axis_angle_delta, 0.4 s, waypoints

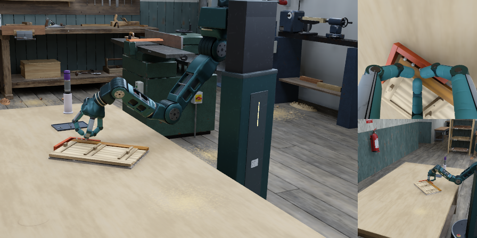R 245 549 32, 19 23 -95, -84 -46 -28, 13, tips 0 -15 137, 13 7 136, -13 7 136. Base. Camera -1281 1561 593, 68 -68 -26, -70 -71 3

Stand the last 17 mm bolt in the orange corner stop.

position: -1.6 1.0 2.8; gripper: 1.7; thumb: 0.0 -0.2 0.0; index: 0.1 0.1 0.0; middle: -0.2 0.1 0.0
base: 0.0 0.0 0.0
